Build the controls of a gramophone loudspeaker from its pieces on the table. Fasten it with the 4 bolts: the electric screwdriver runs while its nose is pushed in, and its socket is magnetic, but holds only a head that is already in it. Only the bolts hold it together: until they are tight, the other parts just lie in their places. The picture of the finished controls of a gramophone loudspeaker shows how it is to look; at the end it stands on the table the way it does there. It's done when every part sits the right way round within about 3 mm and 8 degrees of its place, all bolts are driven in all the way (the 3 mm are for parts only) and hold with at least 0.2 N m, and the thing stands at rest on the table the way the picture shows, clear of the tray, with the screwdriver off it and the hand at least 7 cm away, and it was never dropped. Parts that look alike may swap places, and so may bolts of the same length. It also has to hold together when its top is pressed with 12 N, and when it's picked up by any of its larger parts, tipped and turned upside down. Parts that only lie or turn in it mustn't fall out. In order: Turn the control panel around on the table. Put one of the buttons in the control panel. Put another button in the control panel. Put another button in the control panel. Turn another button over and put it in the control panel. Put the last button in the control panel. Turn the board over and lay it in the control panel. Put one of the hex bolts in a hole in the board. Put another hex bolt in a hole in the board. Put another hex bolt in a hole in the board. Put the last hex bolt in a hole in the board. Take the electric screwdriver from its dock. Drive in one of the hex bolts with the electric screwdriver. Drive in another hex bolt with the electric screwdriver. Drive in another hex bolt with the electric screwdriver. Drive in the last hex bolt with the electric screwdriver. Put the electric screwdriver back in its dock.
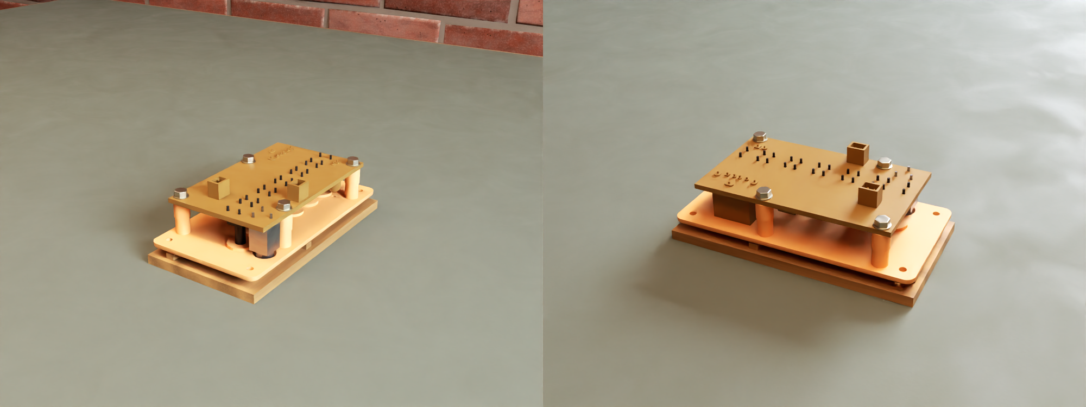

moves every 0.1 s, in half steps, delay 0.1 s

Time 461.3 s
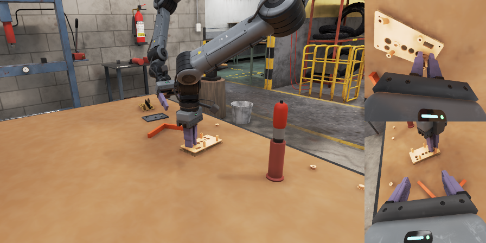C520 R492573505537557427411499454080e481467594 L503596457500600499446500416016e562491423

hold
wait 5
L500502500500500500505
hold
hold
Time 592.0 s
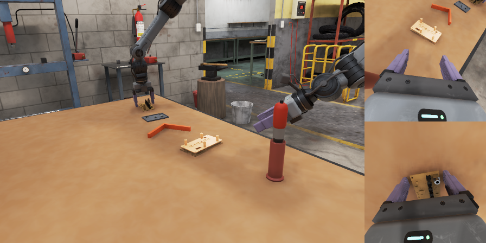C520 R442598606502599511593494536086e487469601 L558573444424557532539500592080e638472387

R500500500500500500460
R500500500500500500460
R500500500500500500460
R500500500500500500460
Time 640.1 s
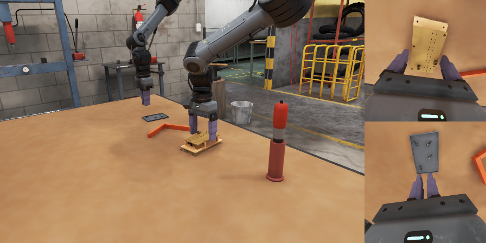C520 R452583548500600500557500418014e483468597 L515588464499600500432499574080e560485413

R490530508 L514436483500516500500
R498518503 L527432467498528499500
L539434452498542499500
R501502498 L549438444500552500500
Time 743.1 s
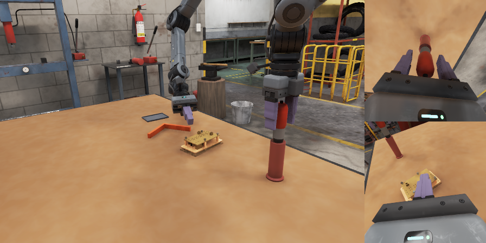C520 R505578468520538409402499478000e496490579 L561563407500600501585500553062e609450370

L500506500
hold
hold
L500500500500500500460
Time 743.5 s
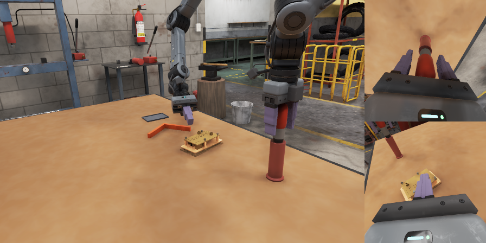C520 R505578468520538409402499478000e496490579 L561564407500600501585500553062e609451370

L500500500500500500460
L500500500500500500460
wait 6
L500500500500500500460
L500500500500500500464
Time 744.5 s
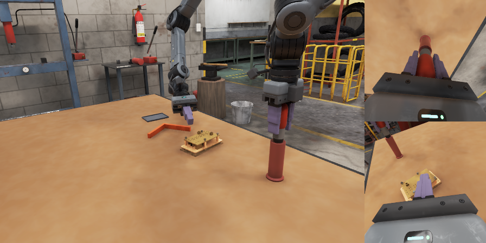C520 R505578468520538409402499478000e496490579 L561564407500600501585500553035e609451370

hold
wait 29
L500488500
L499472502
L497446501
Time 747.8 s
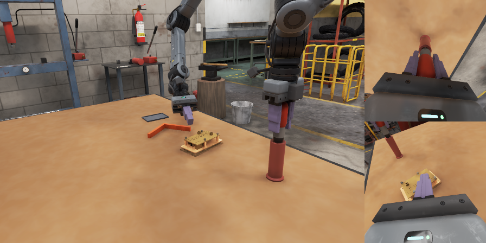C520 R505578468520538409402499478000e496490579 L561562407500600501585500553035e610449369

L498426499
L498414499
L500412500e511460491
Re496500499 L499414502
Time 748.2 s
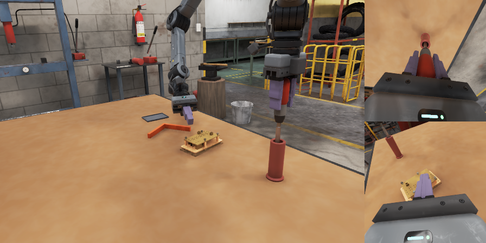C520 R505578468520537409402499478000e495491580 L561544407500600501585500553035e614441367

L498418503
L485434512501504498500
L469458525501508498500
L450484543500512500500e415498499
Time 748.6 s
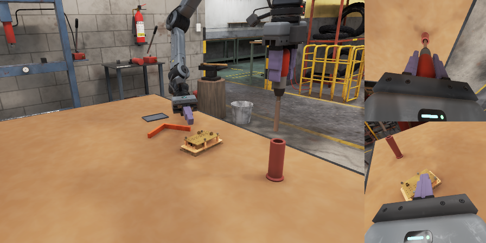C520 R505578468520537409402499478000e495490579 L558529410500600501586499551035e611436367

Re500500500 L435504555500516500500e383490506
L430510559500518500500e376490516
L428510558500516500500e382494525
L430510559500516500500e386492535
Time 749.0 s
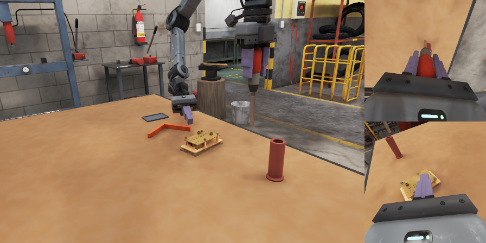C520 R505578468520537409402499478000e495491580 L543531422501600501592499539035e584435370

L427504562499518502500
L426504561500518500500
L426506564502518501500e411504551
Re501498498 L427508562502518501500
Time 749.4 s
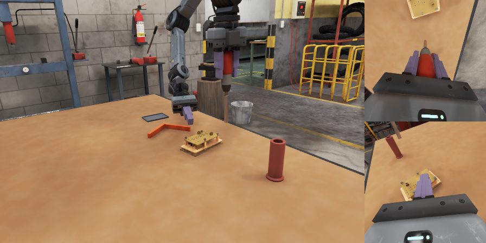C520 R505578468520538409402499478000e495491580 L526533436501600501596499526035e562435380

L431512560500518500500
L430518559499518502500
L431526560500518500500
L434528557502516501500
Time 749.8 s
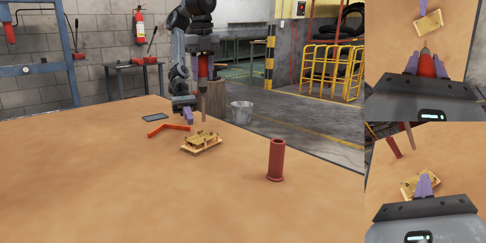C520 R505578468520537409402499478000e495490579 L511538450501600500599499512035e545438394

L440532551501514503500
R500500500 L460536536499510502500
L477538521500506500500
L490534508
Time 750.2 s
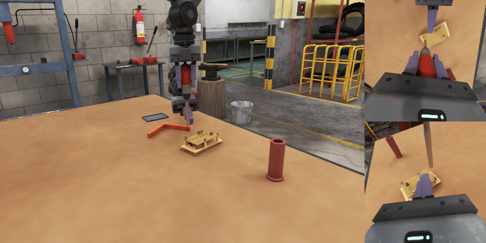C520 R505578468520538409402499478000e495490579 L501546458501600500600499504035e538443406

L497524501
L498512499
hold
hold
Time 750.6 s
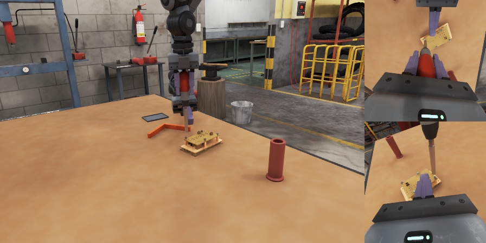C520 R505578468520538409402499478000e495490579 L500549459501600501600499504035e538445407

hold
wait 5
R499502497
R502506494
R503512488
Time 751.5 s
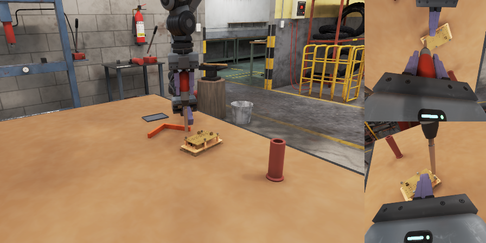C520 R505578468520538409402499478000e496491579 L500549458501600500600499504035e538445407

R504520479
R506524473
R505526477
R503526485
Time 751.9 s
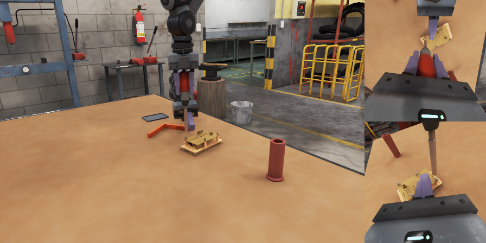C520 R506583463520537409402499478000e498495572 L500549458501600500600499504035e538445407

R502522494
R499518497
R497514501
R500510500
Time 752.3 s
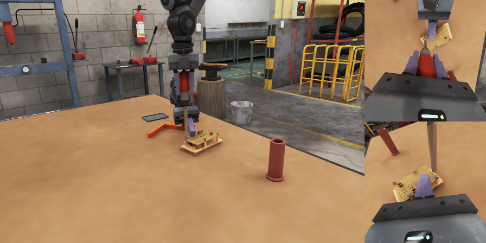C520 R506587462520537409402499478000e500497568 L500549458501600500600499504035e538445407

R502512501
R502514504
L502500501
hold
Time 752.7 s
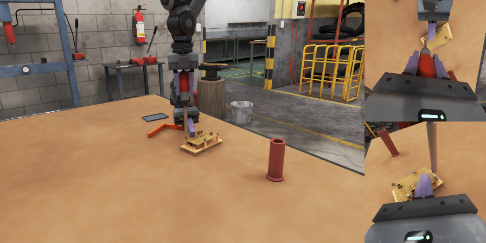C520 R506587461520536409402499478000e501497568 L500550458501600500600499504035e538445407

hold
hold
hold
hold
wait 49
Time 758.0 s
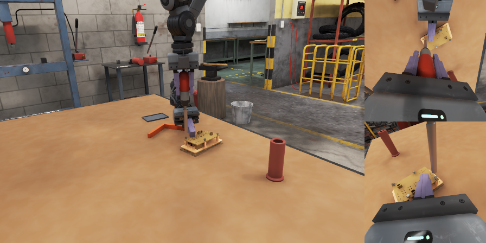C520 R506587461520535409402499478000e501497568 L500549458501600500600499504035e538445407

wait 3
L500504500
L498512499
L498518499
L498520499
L498518499
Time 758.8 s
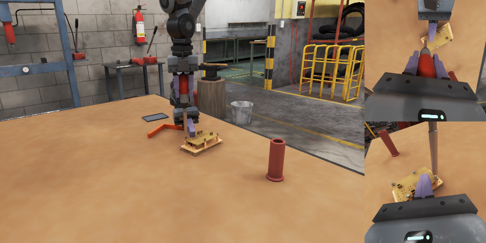C520 R506587461520535409402499478000e501497568 L499553458501600500600499504035e538447408

L500512500
L500508500
L503512499
L503514499
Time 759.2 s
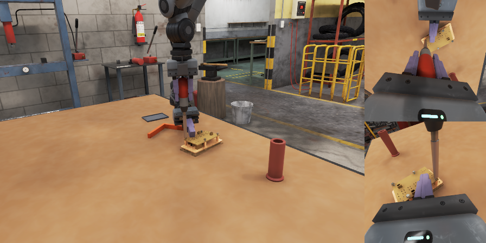C520 R506587461520535409402499478000e501497568 L499555458501600501600499504035e538448408

L503514499
L506514499
L508518496
L507520493
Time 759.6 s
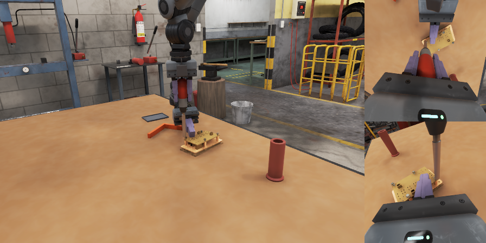C520 R506587461520536409402499478000e501497568 L499555459501600503600499504035e538448408

L504522491
L502524497
hold
hold
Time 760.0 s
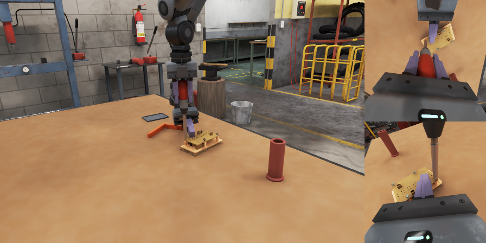C520 R506587461520535409402499478000e501497568 L499556458502600501600498504035e538449409

hold
hold
L504516498
hold
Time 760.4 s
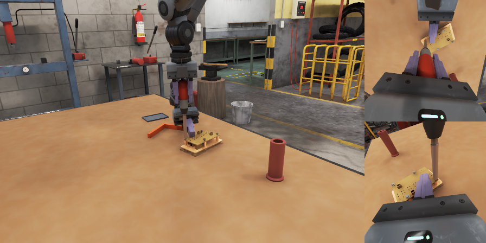C520 R506587461520535409402499478000e501497568 L499556458502600501600498504035e538449409

hold
hold
hold
hold
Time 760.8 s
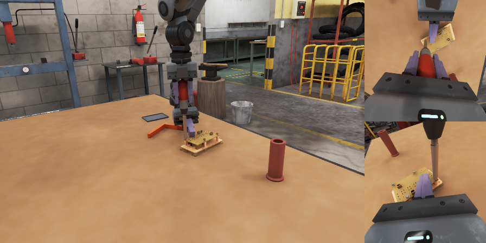C520 R506587461520535409402499478000e501497568 L499557458502600501600498504035e538449409

hold
hold
hold
hold
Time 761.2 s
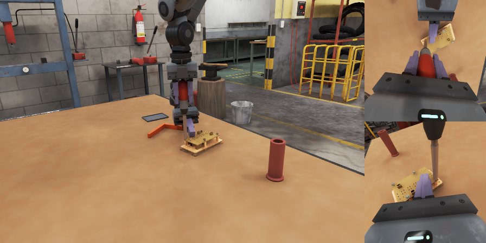C520 R506587461520535409402499478000e501497568 L499557458501600501600498504035e538449409

hold
hold
hold
hold
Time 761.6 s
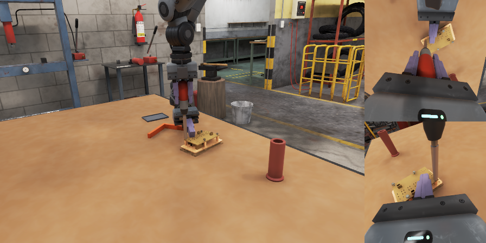C520 R506587461520535409402499478000e501497568 L499557458501600501600499504035e538449409

hold
hold
hold
hold
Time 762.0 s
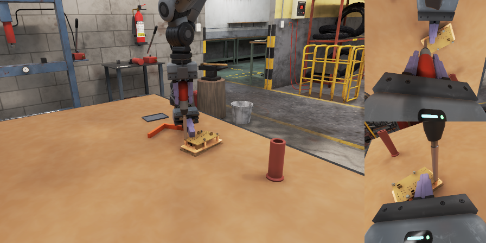C520 R506587461520536409402499478000e501497568 L499557458501600501600499504035e538449409

hold
hold
hold
hold
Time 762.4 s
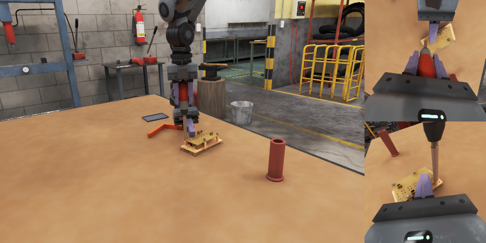C520 R506587461520536409402499478000e501497568 L499557458501600501600499504035e538450409

hold
hold
hold
hold
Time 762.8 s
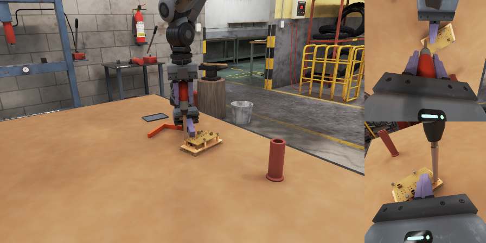C520 R506587461520536409402499478000e501497568 L499557458501600501600499504035e538450409

L502504497
L501500498
L501496498
L501488498
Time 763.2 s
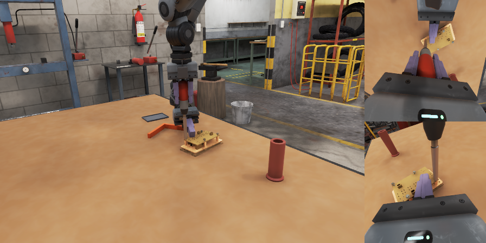C520 R506587461520535409402499478000e501497568 L499557458501600501600499504035e538449409

L504480498
L508472496
L521476490
L540484483
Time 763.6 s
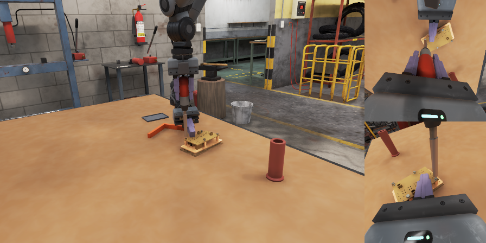C520 R506587461520536409402499478000e501497568 L500552457500600500600500504035e539446406

L558492478
L564496480
L553498489
L535500497
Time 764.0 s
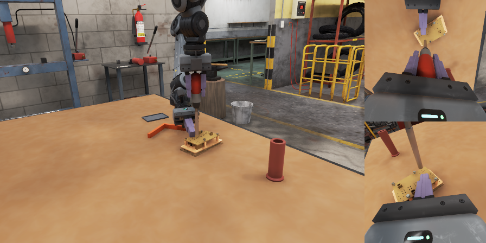C520 R506587461520536409402499478000e501497568 L512550453500600500600500504035e545445397

L517500499
hold
hold
hold
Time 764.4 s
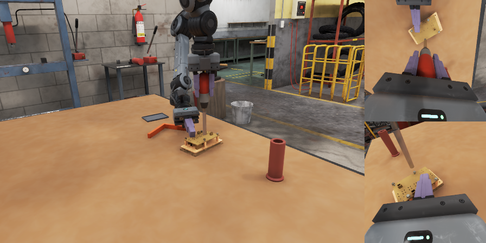C520 R506587461520535409402499478000e501497568 L516551453501600500600499504035e546445396

hold
L502500501
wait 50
L500502500
L499504502
L501508503
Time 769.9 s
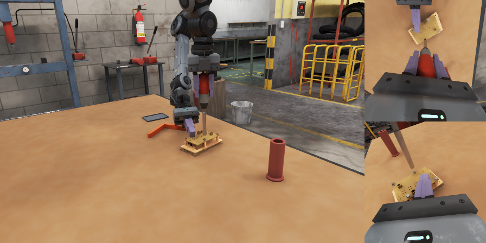C520 R506587461520535409402499478000e501497568 L515551453501600500600499504035e546446397

L501512503
L501512503
L499510502
L500508500
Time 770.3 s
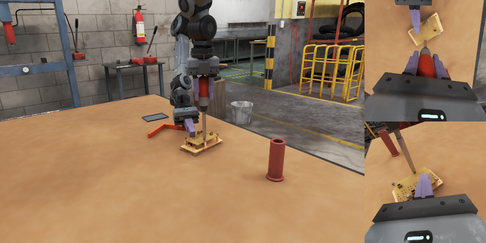C520 R506587461520535409402499478000e501497568 L515554453501600500600499504035e545448398

L500508500
L500508500
L502508501
L502506501
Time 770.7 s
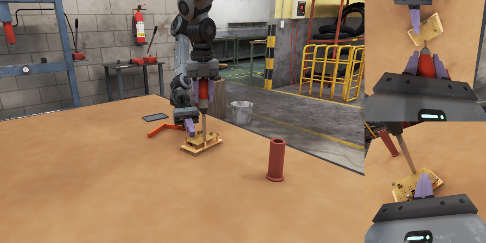C520 R506587461520535409402499478000e501497568 L515555453501600501600499504035e545448398

L502510501
L502510501
L503510499
L500510500
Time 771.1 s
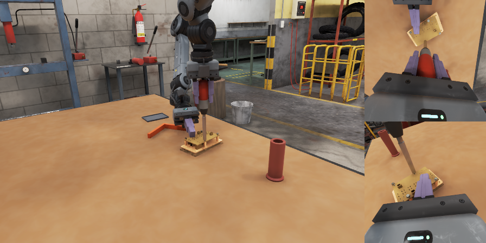C520 R506587461520535409402499478000e501497568 L515556453502600501600498504035e545449398

L502510501
L502510501
hold
hold
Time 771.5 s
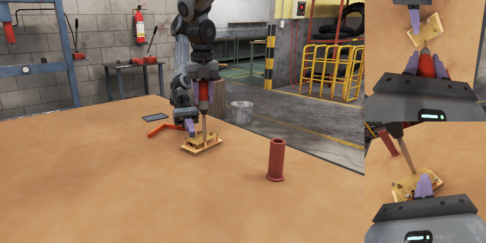C520 R506587461520535409402499478000e501497568 L515556453502600501600498504035e545449399

hold
hold
hold
hold
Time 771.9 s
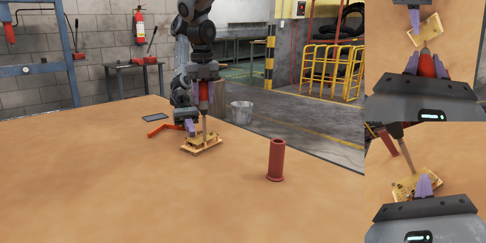C520 R506587461520535409402499478000e501497568 L515557453502600501600498504035e545449399

hold
hold
hold
hold
